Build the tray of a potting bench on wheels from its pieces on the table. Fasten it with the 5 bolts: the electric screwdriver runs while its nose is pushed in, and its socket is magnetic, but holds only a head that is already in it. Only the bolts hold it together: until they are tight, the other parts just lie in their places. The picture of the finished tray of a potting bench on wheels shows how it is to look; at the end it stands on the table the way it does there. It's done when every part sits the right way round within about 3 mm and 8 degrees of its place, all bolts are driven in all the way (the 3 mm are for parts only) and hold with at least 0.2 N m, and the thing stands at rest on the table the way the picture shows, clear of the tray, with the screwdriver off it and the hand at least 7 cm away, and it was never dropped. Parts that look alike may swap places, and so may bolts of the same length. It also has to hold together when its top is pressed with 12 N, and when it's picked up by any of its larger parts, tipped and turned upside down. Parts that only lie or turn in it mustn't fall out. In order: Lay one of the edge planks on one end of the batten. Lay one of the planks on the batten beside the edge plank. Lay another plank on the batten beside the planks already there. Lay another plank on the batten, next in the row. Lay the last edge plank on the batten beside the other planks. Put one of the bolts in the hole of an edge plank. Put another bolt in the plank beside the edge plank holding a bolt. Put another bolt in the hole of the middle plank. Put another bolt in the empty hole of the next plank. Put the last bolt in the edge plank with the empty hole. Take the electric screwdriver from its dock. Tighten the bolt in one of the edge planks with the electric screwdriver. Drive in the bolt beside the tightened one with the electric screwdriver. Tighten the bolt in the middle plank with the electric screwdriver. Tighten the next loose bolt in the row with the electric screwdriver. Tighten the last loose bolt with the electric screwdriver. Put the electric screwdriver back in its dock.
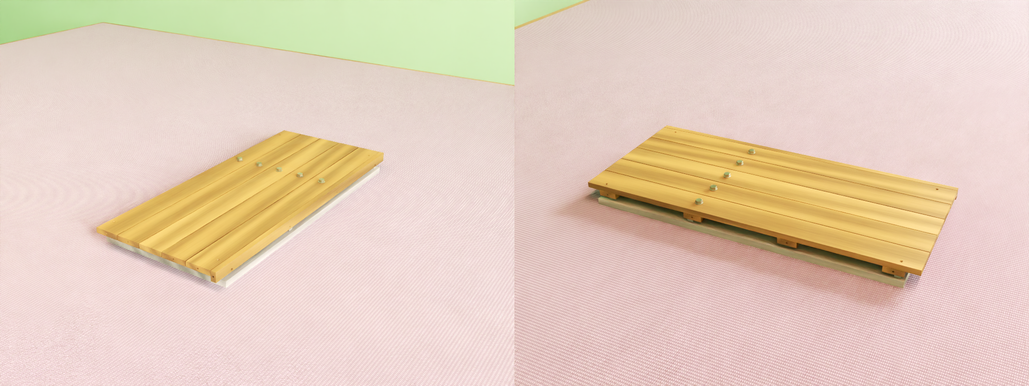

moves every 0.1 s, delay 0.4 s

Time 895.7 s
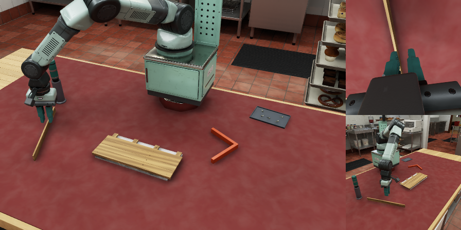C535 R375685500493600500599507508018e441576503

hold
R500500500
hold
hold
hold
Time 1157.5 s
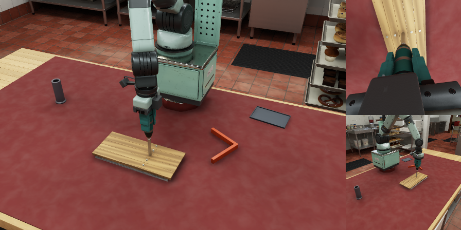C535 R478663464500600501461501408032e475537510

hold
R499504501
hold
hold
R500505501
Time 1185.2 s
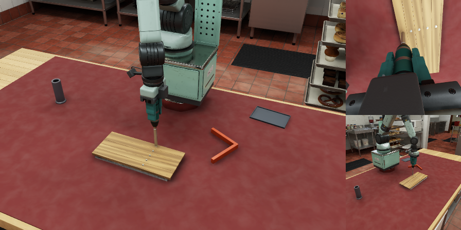C535 R483661476500600501460501408032e480531516

R500500501
hold
R499500500
hold
hold
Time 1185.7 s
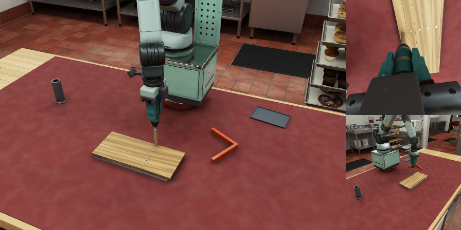C535 R483661476500600500460500408032e480531516

R500500499
R501501499
R501502500
R500503500
R500504500
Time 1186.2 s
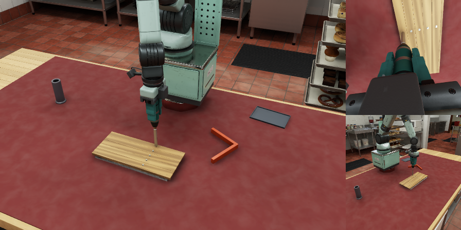C535 R483661476500600500460500408032e480532516

R500504500
hold
hold
hold
hold
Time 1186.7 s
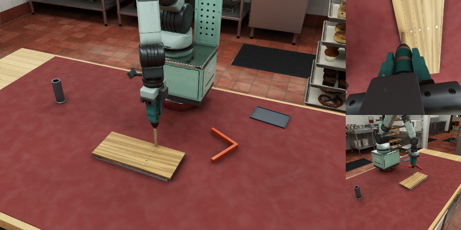C535 R483662476500600501460501408032e480532515

hold
Re495503499
hold
hold
R500503501
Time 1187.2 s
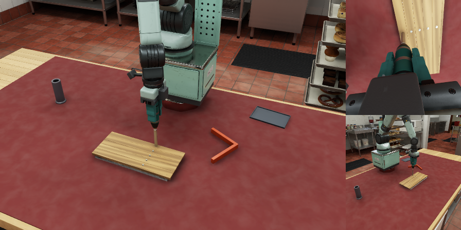C535 R483662476500600501460501408032e480532515

R500504501
hold
hold
hold
R500504500
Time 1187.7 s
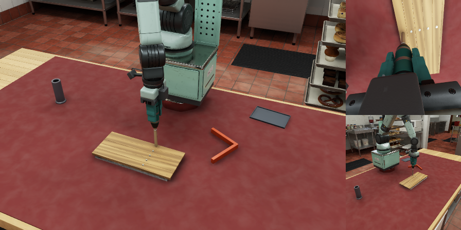C535 R483662476500600501460500408032e479532515

hold
hold
hold
R500504501
hold
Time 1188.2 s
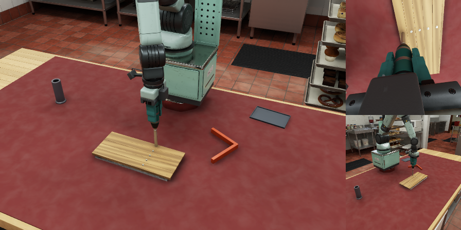C535 R483663476500600501460501408032e479533515

hold
hold
hold
R500504500
hold
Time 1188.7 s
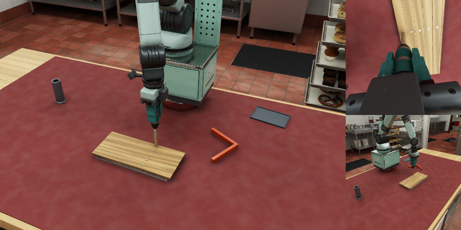C535 R483663476500600501460500408032e479533515

hold
hold
hold
hold
hold
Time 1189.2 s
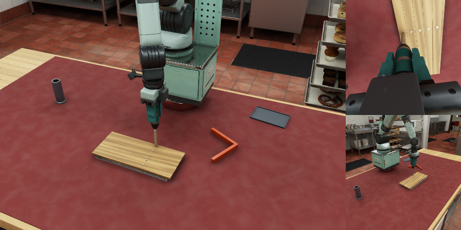C535 R483663476500600501460501408032e479533515

hold
R500504500
hold
hold
hold
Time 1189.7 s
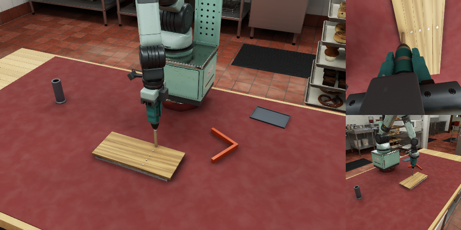C535 R483663476500600501460501408032e479533515

R500504501
hold
hold
hold
hold
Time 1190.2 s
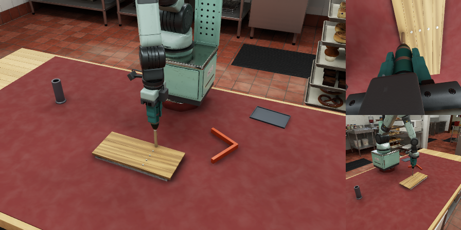C535 R483663476500600501460501408032e479533514

hold
hold
hold
hold
hold
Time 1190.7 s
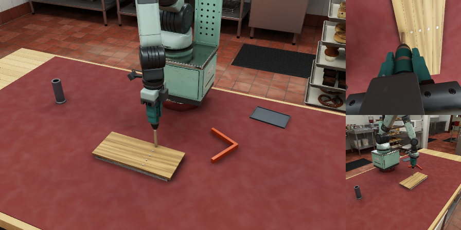C535 R483663476500600501460501408032e479533514

hold
hold
hold
hold
hold
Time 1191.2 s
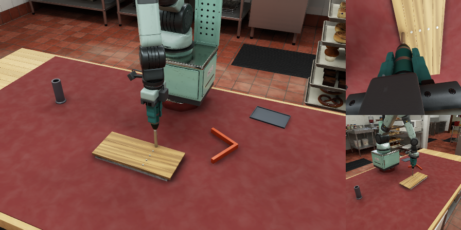C535 R483663476500600501460500408032e479533514

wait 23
R502501499501500502500
R505499497502500504500
R511500495504500509500
R515503494506500513500
R518504493507500515500
R518505492507500516500
R519506492507500516500
R518507492506500515500
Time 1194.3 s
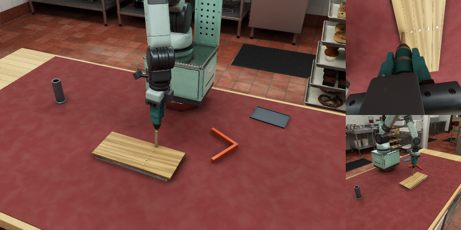C535 R488663473485599508460501408032e490534510

R516506493505500513500
R513505494504500510500
R509503496502500506500
R506500498501500503500
R503498499
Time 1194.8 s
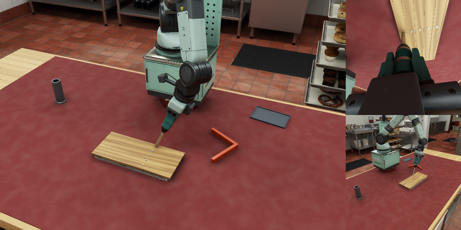C535 R497666470459589519460501408032e510543500

R502496499500500499500
R500495500499500498500
R497492501498500496500
R492486503497500493500
R486479503496501491500
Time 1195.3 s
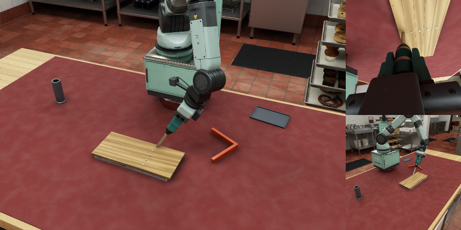C535 R499666469455587520460501409032e513545498

R475472502496505492500
R465467500498508495500
R459466499499509497500
R457466500499509498500
R455468504499509498500
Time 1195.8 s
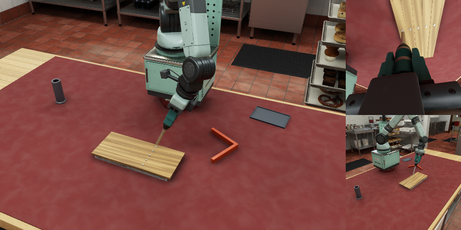C535 R493657470467593516457500410032e504536506

R453471509498510498500
R452478515498511498500
R452484519498511498500
R453489523498510498500
R452492527498510498500
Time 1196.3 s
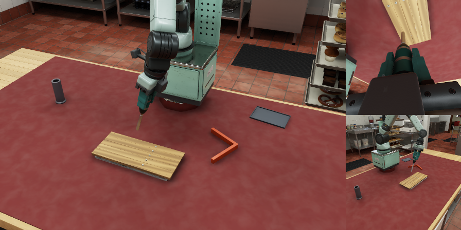C535 R471641471475595519443501418032e491528518

R453494529498510498500
R454496529498510498500
R455498532498510498500
R456499534498510498500
R458499534498510499500
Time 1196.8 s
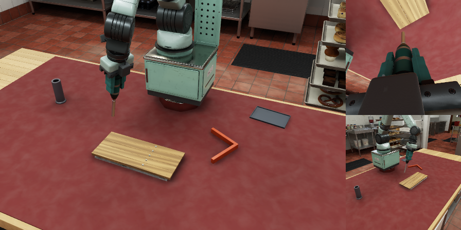C535 R446636483482597519428501430032e482524528

R459498536497511499500
R461498539497511498500
R463499540497511498500
R465499542497512499500
R468499543497512499500
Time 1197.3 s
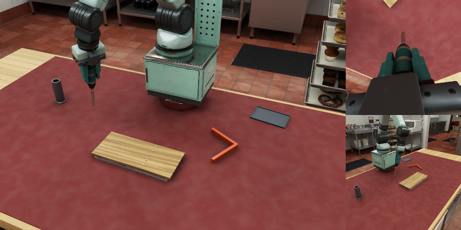C535 R424635501489598517417501445032e473524535

R471499544497512499500
R472500545497512499500
R471499546496513499500
R470499546496513499500
R468498544496512499500
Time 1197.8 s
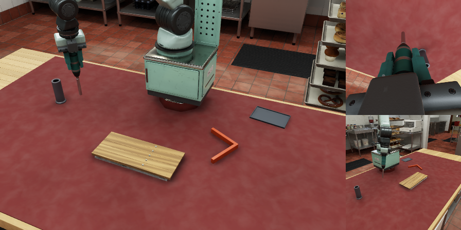C535 R406635523496599513407501463032e465524543

R465496540497512499500
R461494537497512500500
R459494535497512500500
R462495529497511500500
R466498524497509500500
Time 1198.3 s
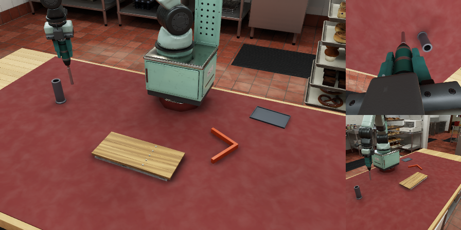C535 R390634545500600506401501485032e455527551

R475503516498506501500
R484507511499504501500
R492505505
R498501502500501500500
hold
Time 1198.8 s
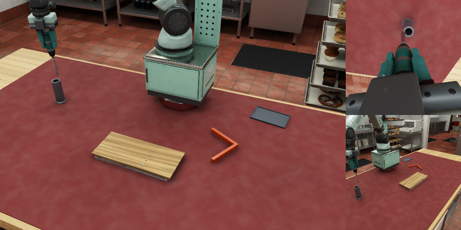C535 R371634560501600501400501503032e443535557

hold
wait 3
R500500500499500500500
hold
hold
R500499499
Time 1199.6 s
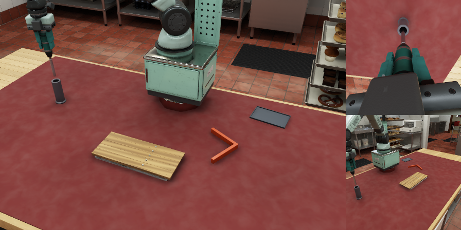C535 R370635561501600501400501505032e441536558

hold
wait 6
R500504500
R500510500
R500516499
R500519499
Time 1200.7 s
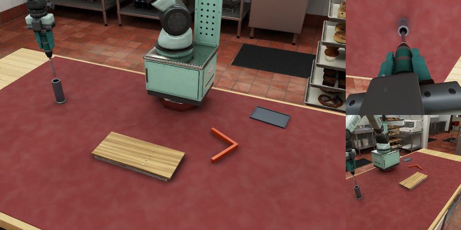C535 R370635561501600500400501505032e441536558

R500522500
R501525500
R500526500
R500527500
R500527501
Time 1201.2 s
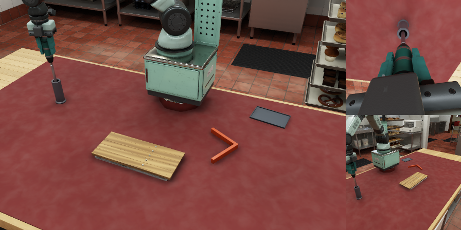C535 R370645560501600500400501505032e437539558

R500526500
R500523500
R500518500
R500513500
R500508500
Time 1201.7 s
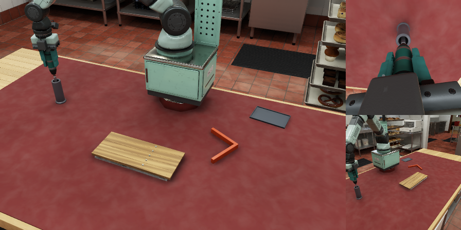C535 R370658560501600500400501505032e431546558

R500505500
R500504500
R500503500
R500503500
R500502500
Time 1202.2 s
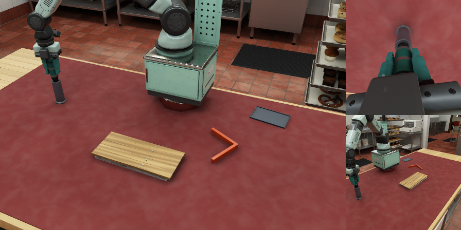C535 R370665560501600500400501505032e428549558

R500502500
hold
hold
hold
hold
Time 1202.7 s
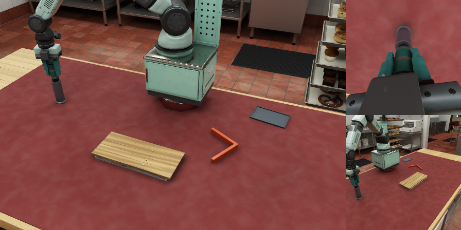C535 R370666561501600500400501505032e428550558

Re499500510
hold
R500502500500500500524
hold
hold
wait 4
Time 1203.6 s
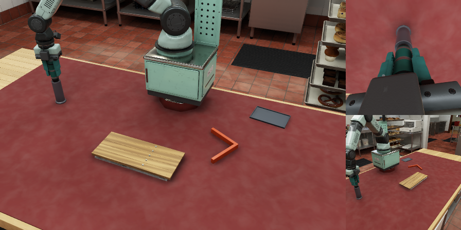C535 R370666560501600500400501505045e427550560

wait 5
Re500500505
hold
R500497500
R500491499
R500483500
R500475500
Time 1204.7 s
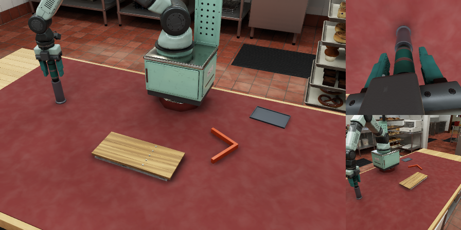C535 R370667560501600500400501505056e427550561

R500469500
R500467500
R500467500
R500468500
R500470500
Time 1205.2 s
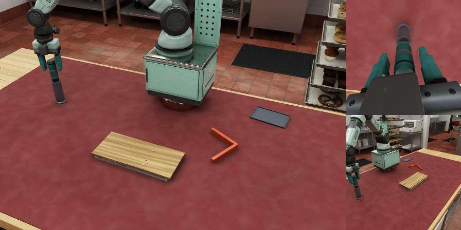C535 R370655560501600500400501505056e432545561

R500476500
R500484500
R500492500
hold
hold
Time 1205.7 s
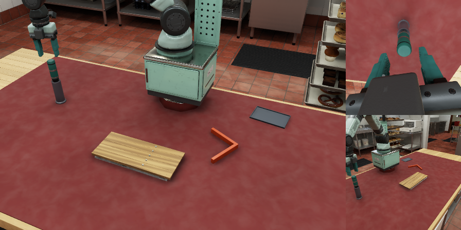C535 R370640560501600500400501505056e438538562

hold
hold
hold
hold
hold
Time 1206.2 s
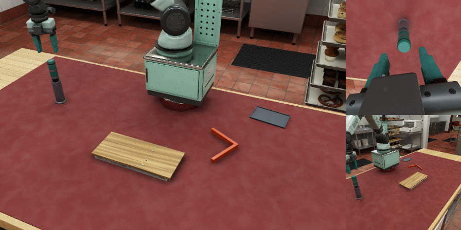C535 R370639560501600500400501505056e439537562

hold
hold
hold
hold
hold
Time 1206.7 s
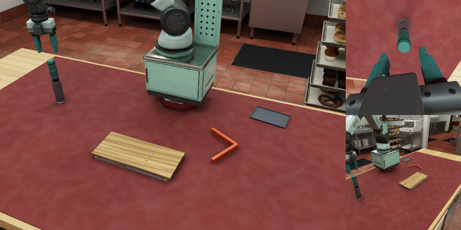C535 R370639560501600500400501505056e439537562

done
